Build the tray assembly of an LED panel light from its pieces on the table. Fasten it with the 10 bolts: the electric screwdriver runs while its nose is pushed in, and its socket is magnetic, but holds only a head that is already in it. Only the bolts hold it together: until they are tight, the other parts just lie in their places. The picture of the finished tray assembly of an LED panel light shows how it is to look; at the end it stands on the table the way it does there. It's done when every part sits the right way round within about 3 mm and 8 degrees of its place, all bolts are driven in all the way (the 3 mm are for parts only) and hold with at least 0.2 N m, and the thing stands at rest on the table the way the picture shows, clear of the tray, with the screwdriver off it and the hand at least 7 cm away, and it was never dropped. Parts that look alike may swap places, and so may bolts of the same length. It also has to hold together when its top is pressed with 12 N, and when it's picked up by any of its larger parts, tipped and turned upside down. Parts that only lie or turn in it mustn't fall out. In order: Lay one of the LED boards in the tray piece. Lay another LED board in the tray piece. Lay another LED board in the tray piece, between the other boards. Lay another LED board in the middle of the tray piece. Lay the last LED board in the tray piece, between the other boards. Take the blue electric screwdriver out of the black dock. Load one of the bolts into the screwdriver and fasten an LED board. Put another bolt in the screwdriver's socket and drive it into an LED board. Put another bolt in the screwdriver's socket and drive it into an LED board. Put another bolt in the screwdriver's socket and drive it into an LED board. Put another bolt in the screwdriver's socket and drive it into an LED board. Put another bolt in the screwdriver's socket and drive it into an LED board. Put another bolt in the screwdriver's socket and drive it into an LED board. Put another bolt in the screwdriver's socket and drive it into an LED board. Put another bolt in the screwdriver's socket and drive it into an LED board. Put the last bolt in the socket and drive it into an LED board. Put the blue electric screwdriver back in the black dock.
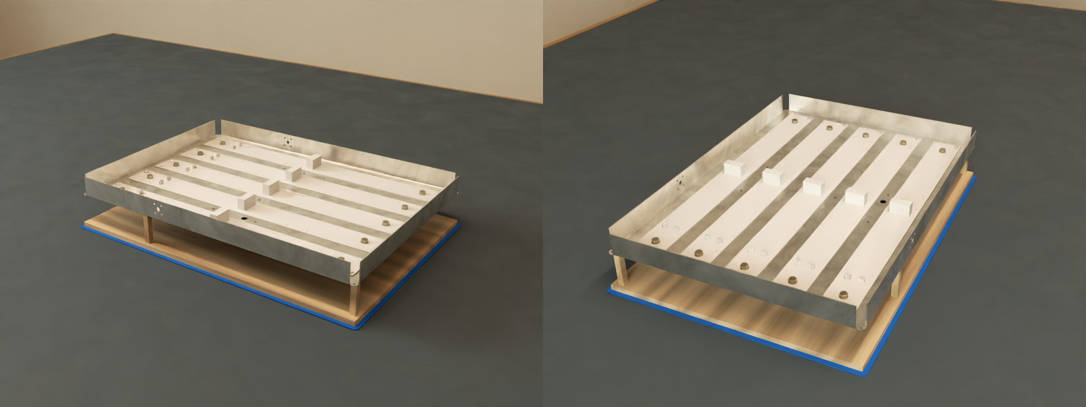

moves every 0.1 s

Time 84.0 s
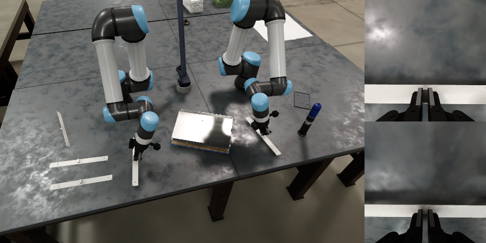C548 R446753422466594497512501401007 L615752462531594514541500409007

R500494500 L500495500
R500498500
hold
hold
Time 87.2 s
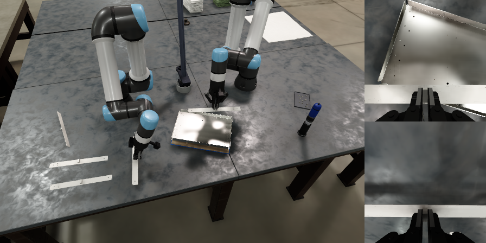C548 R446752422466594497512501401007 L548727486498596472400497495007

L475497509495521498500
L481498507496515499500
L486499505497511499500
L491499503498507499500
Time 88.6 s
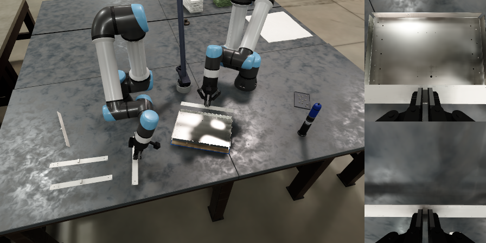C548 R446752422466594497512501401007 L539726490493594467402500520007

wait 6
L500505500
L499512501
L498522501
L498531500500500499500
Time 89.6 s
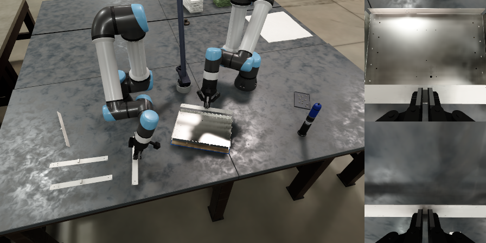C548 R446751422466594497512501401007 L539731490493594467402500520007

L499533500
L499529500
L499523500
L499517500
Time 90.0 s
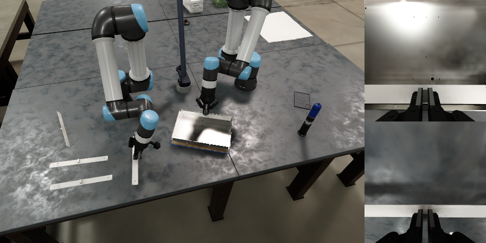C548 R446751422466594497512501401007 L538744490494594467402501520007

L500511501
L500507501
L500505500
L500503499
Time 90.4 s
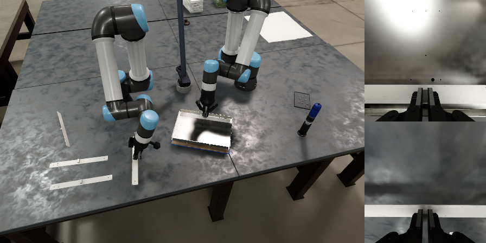C548 R446751422466594497512501401007 L538747490494594467402501520007

hold
hold
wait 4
L500501500
L500504500
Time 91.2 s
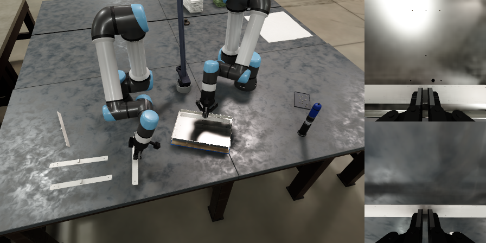C548 R446751422466594497512501401007 L538748490494594467402501520007

L500505501
hold
L500502500
hold
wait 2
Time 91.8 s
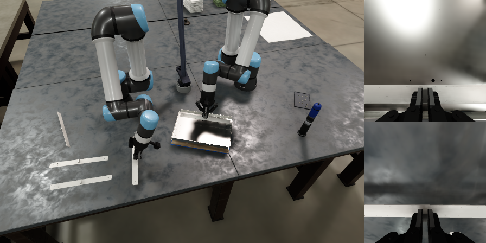C548 R446751422466594497512501401007 L538749490494594467402501520007

L500502500500500500515
hold
hold
hold
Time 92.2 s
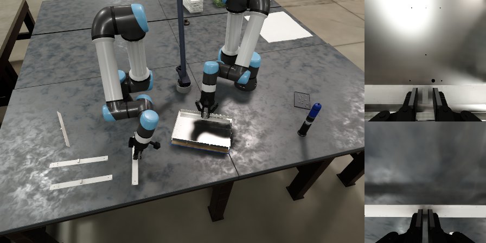C548 R446752422466594497512501401007 L538749490494594467402501520022

L500498500
L500493500
L499486500
L499476500
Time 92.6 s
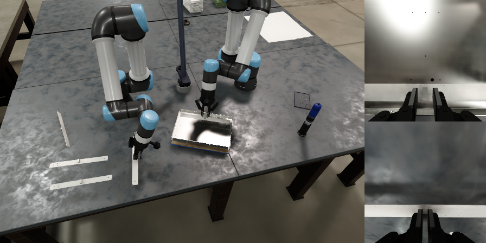C548 R446752422466594497512501401007 L538745490494594467402501520022

L500469500
L501466500
L501466500
L500472500
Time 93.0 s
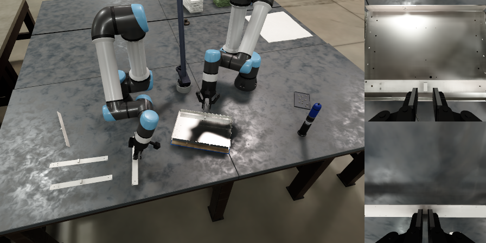C548 R446752422466594497512501401007 L538730490494594466402500520022

L500479500
L500485500
L500489500
hold
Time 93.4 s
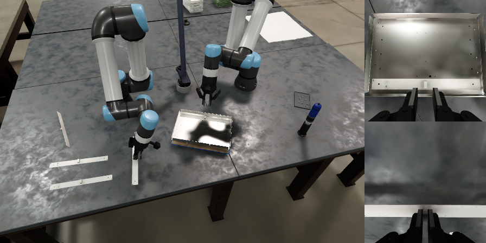C548 R446751422466594497512501401007 L538724490494594467402501520022

L500499500
hold
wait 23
R500498500 L502499500500499500538
R500492500 L508498499501497501500
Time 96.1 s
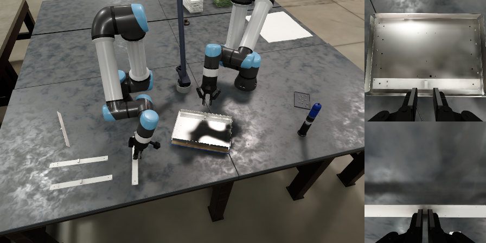C548 R446751422466594497512501401007 L539724490494594467402500519036

R501483500500501500500 L517497497502495502500
R504471501500503499500 L529496495503491502500
R511465504499507498500 L538494493505488503500
R524468508499515497500 L544492492506486503500
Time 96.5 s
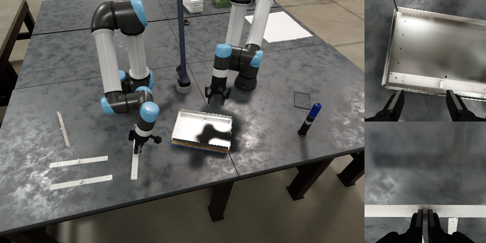C548 R448740423467594498506500400007 L550722488494595471400496507060

R534476511499522495500 L549491491506485503500
R539487512499525494500 L551491491506484503500
R541494512499526494500 L552490491506484502500
R541496513499526495500 L551490490506484502500
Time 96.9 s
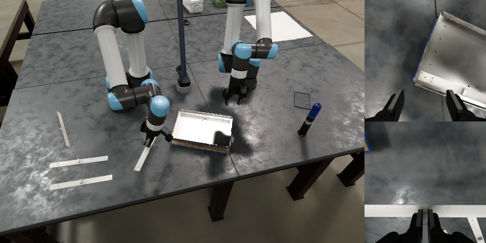C548 R464733428474596505471497404007 L572718484495597478402491483060

R542495513500527495500 L551491491507483501500
R542496514501527496500 L551492492507483501500
R542497514501527496500 L551492492506483501500
R543497513501527496500 L551492491506483500500
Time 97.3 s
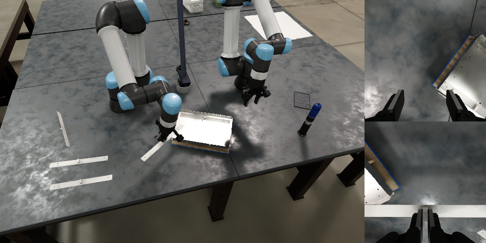C548 R484731435484598514432499427007 L597714479497599487411491455060

R543497512502527497500 L551492491506483500500
R542496513503527498500 L551492491506484500500
R541496514504527498500 L550492491506484499500
R542495513504527498500 L545492492506485499500
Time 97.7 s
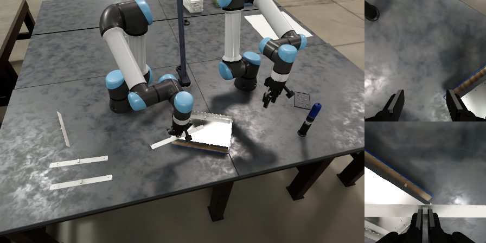C548 R500729440491597521411502455007 L617711476498600494423495436060

R542496512505527499500 L538493494505488499500
R542495513506527500500 L529495496504491499500
R540496513506526500500 L519496497502494499500
R535497511505523500500 L509498498501497499500
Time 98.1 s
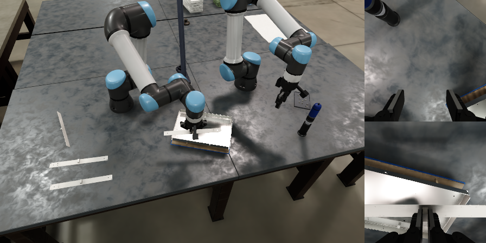C548 R518726445500596529400502494007 L630709474499600499433499426060

R529498509505518501500
R522499507504514501500
R517499505503510500500
R510500503502507500500
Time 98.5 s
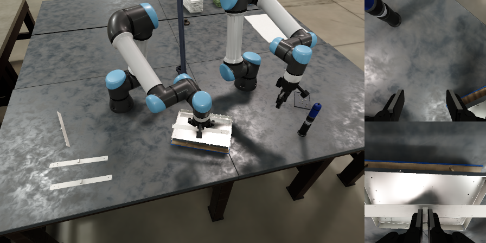C548 R529725448506594534401500517007 L630708473499600500434499425060

R506500502501505500500
R503501501
hold
R500500500
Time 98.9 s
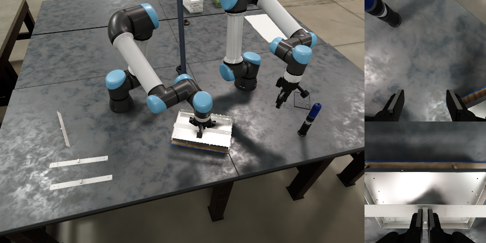C548 R530726449507594534402500520007 L630708473500600500434499425060

hold
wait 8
R500505500
R500513499
R500524499
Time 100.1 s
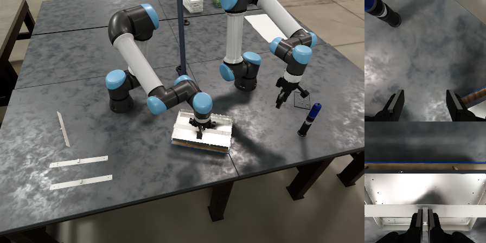C548 R530728448507594534402500520007 L630708473500600500434499425060

R499532499500500499500
R499533499
R499530499499500499500
R500522499
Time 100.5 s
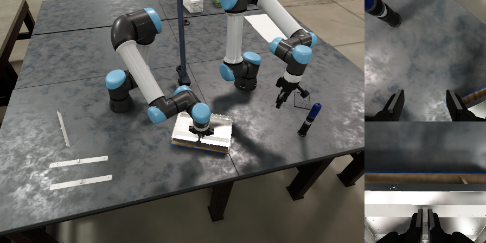C548 R530742448508594534402501520007 L630708473500600500434499425060

R499517500
R500510500
R500507500
R500505500
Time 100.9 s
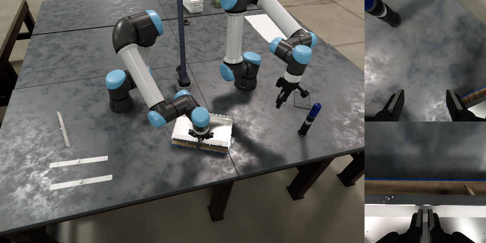C548 R530747448508594534402501520007 L630708473500600500434499425060

R500504501
R500502500
hold
hold
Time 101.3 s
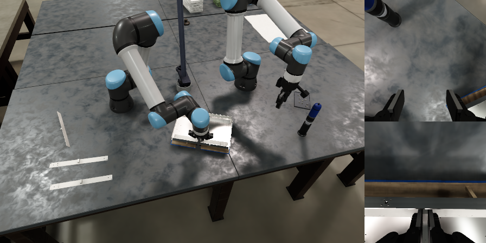C548 R530748448508594534402501520007 L630708473500600500434499425060

hold
hold
hold
R500501501
R500504501
R500505501
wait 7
R500503502
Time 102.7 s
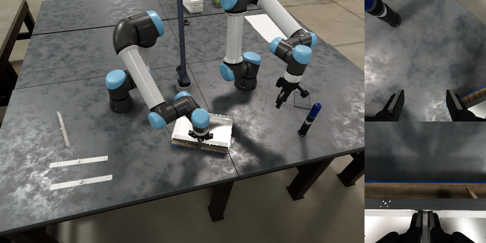C548 R529749448508594534402501520007 L630708473500600500434499425060

hold
hold
R500502501500500500500
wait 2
R500502501500500500515
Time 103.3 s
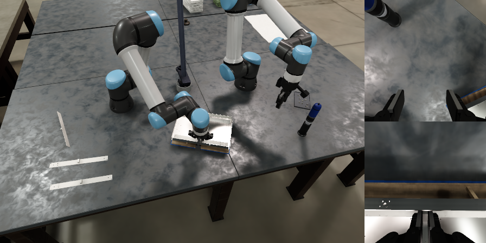C548 R530749448508594534402501520007 L630708473500600500434499425060

hold
hold
hold
R500498500
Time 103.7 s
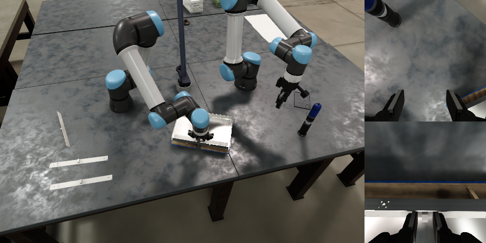C548 R529750448508594534402501520022 L630708473500600500434499425060

R500491500
R501481499
R501471498
R501467499
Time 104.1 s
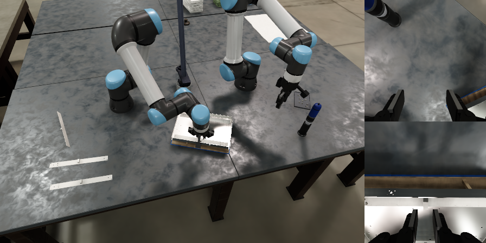C548 R530742448508594534402501520022 L630708473499600500434499425060

R502465499
R501468500
R500475501
R499483501
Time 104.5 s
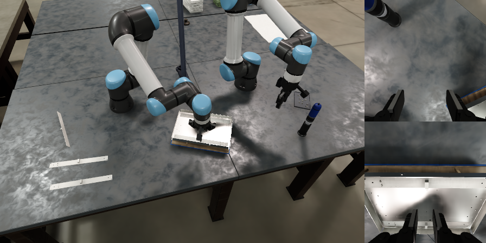C548 R530728448508594533402501520022 L630708473500600500434499425060

R499488500
R500492500
hold
R500499500
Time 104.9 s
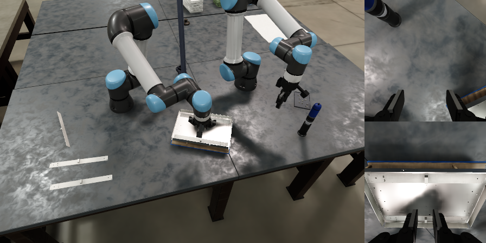C548 R530725448508594534402501520022 L630708473500600500434499425060

hold
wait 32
R499500500
R494500497
R486500493500499500500
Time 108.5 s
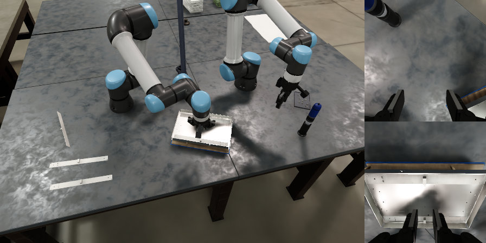C548 R528725447508594534402501520022 L630708473499600500434499425060

R475501488500498500500
R466502485500497500500
R458501482500496500500
R452499479500496501500
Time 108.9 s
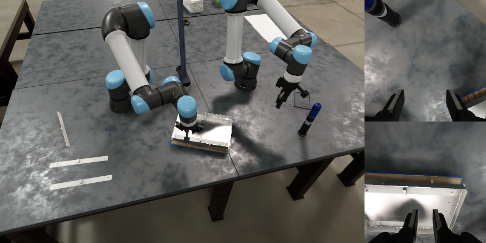C548 R514725441507594534401502516022 L630708473499600500434499425060

R451499478500496501500
R450501477500496501500
R451501477500496501500
R452502476499496501500
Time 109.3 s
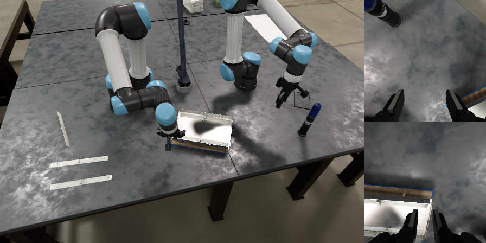C548 R493725432505594535401502510022 L630708473499600500434499425060

R452503476499496501500
R452503477500496501500
R451502477500496501500
R453501478500496502500
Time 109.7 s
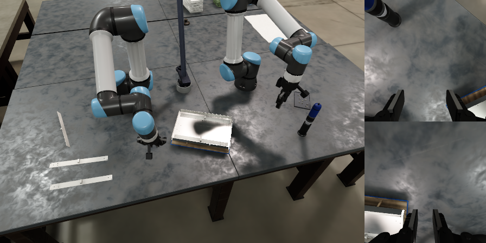C548 R469726421503594535400502504022 L630708473499600500434499425060

R453500477500496502500
R452500478500496501500
R451500478500495501500
R451500477500496501500
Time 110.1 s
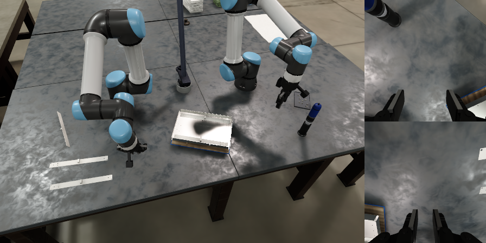C548 R451726412501594535400502498022 L630708473499600500434499425060

R449501475500496501500
R450501476500496501500
R451501477500496501500
R450500476500496501500
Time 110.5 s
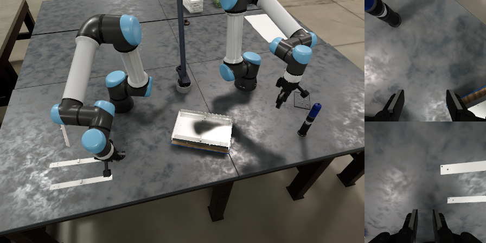C548 R426726401499594535400502492022 L630708473499600500434499425060

R453499477500496501500
R453501478500496501500
R452501478500496501500
R453501478500496501500
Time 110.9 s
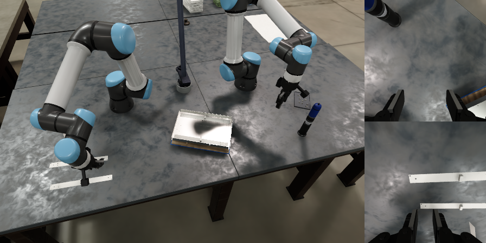C548 R405726391496594535401501486022 L630708473499600500434499425060

R457501480500496501500
R461502483500496501500
R471502487
R478502490500498501500
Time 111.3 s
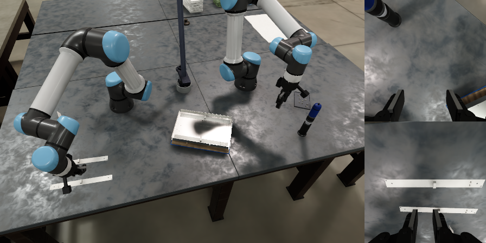C548 R389727384495593535402501482022 L630708473499600500434499425060

R487501493
R491501495
hold
hold
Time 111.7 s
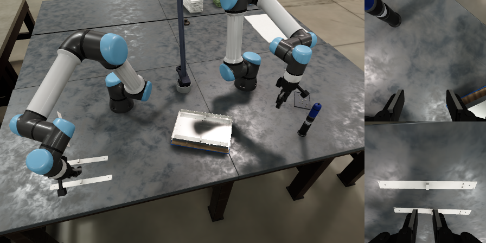C548 R386727383494593535402501481022 L630708473500600500434499425060

R500500500
hold
hold
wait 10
R500504501
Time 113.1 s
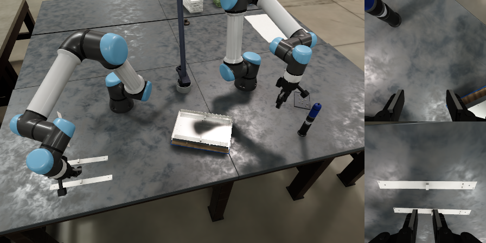C548 R386728383494593535402501481022 L630708473500600500434499425060

R499510503
R497519506
R496527509
R495535511
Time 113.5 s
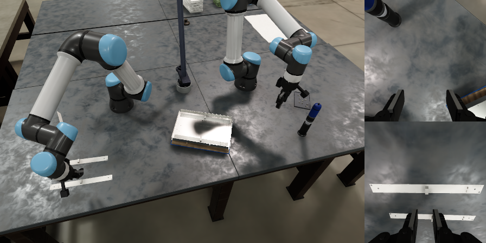C548 R385737386494593536402501481022 L630708473499600500434499425060

R494540511499500500500
R495539511
R496533511
R496523508
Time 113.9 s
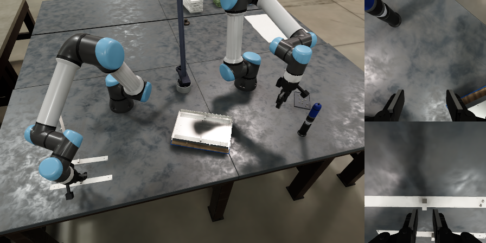C548 R383753390494593535402501481022 L630708473499600500434499425060

R498517506500501500500
R499512504
R499508503
R499504501
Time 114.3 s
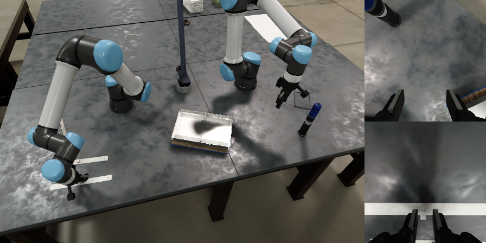C548 R382758392495593535402501482022 L630708473499600500434499425060

R500503501
R500502501
hold
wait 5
R500500500500500500478
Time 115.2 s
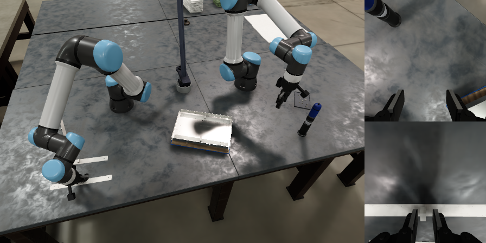C548 R382758392494593535402501482022 L630708473500600500434499425060

hold
hold
hold
R500497500
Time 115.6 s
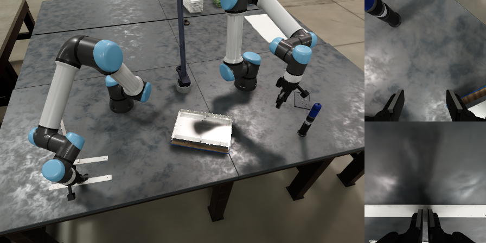C548 R382758392494593535402501482007 L630708473500600500434499425060

R500490500
R501485500
R501484501
R500489501
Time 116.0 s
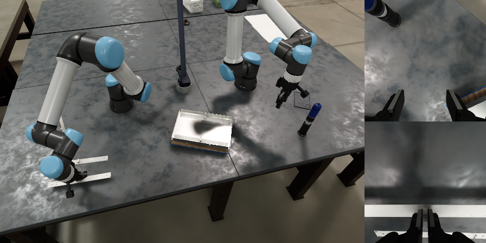C548 R382752392494594535402501482007 L630708473500600500434499425060

R499495500
hold
hold
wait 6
R500497500
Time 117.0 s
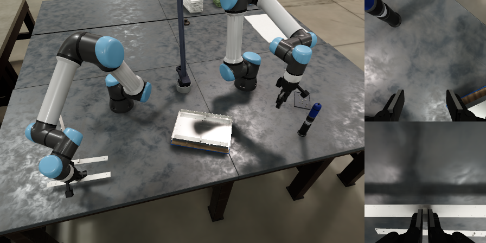C548 R382752392494593535402501482007 L630708473500600500434499425060

R500490500
R502480500500499500500
R505470503499497499500
R512467507499494498500
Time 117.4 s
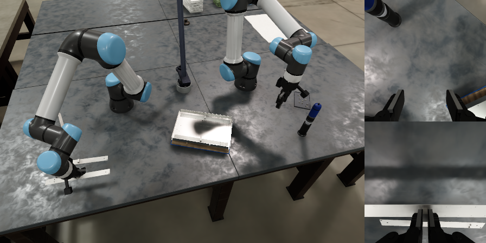C548 R383744393494594534402501480007 L630708473500600500434499425060

R524470514498488496500
R535480520498483495500
R541488523496480494500
R544495524496478494500
